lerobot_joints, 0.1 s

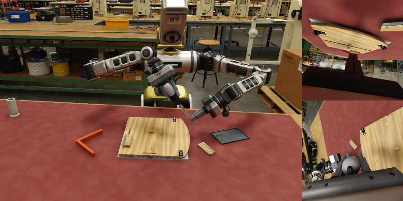R joints 94 36 -69 109 -97 74 -91, 473 -23 215, 43 49 -76, -8 -82 -57, 33. L joints 85 51 -87 101 -52 49 -55, 464 68 104, 5 -82 -58, 100 4 3, 2. Torso joints 249. Base. Camera 1408 -137 628, -91 2 -42, 2 100 0
{"right_j1.pos": 94.4, "right_j2.pos": 35.7, "right_j3.pos": -69.4, "right_j4.pos": 109.3, "right_j5.pos": -96.9, "right_j6.pos": 74.2, "right_j7.pos": -91.3, "right_grip.pos": 30, "left_j1.pos": 85.2, "left_j2.pos": 51.5, "left_j3.pos": -87.2, "left_j4.pos": 100.8, "left_j5.pos": -52.3, "left_j6.pos": 49.0, "left_j7.pos": -55.2, "left_grip.pos": 1, "t1.pos": 249.4, "forward.pos": 0.0, "left.pos": 0.0, "turn_left.pos": 0.0}

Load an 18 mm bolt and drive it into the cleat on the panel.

{"right_j1.pos": 94.4, "right_j2.pos": 35.7, "right_j3.pos": -69.4, "right_j4.pos": 109.3, "right_j5.pos": -96.9, "right_j6.pos": 74.1, "right_j7.pos": -91.3, "right_grip.pos": 21, "left_j1.pos": 85.3, "left_j2.pos": 51.3, "left_j3.pos": -87.2, "left_j4.pos": 100.9, "left_j5.pos": -52.3, "left_j6.pos": 48.8, "left_j7.pos": -55.0, "left_grip.pos": 0, "t1.pos": 249.5, "forward.pos": -0.1, "left.pos": 0.0, "turn_left.pos": 0.0}
